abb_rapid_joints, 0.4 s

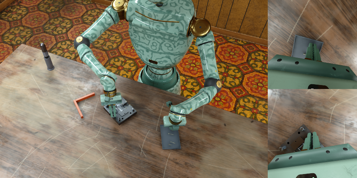R joints 84 27 -90 91 76 -69 56, 602 -61 40, 40 26 -88, 55 -84 0, 6. L joints 58 33 -41 80 113 -137 -70, 534 262 18, -18 -11 -98, -49 87 0, 2. Torso joints 242. Base. Camera 1304 407 1279, -57 -27 -77, -41 91 -2
T_ROB_R: MoveAbsJ [84.5,27.4,-90.2,90.9,76.1,-68.8,56.2], vmax, fine, tool0;
T_ROB_R: g_MoveTo 6.1;
T_ROB_L: MoveAbsJ [58.1,32.8,-41.1,80.0,112.7,-136.8,-69.6], vmax, fine, tool0;
T_ROB_L: g_MoveTo 1.7;
Set_torso [241.9];
Set_base [0.0,0.0,0.0];

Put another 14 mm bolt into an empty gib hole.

T_ROB_R: MoveAbsJ [84.1,27.2,-90.3,90.6,75.7,-68.4,56.1], vmax, fine, tool0;
T_ROB_R: g_MoveTo 0.1;
T_ROB_L: MoveAbsJ [62.8,36.2,-44.8,83.3,121.0,-138.3,-60.2], vmax, fine, tool0;
T_ROB_L: g_MoveTo 0.4;
Set_base [-0.1,-0.2,0.0];
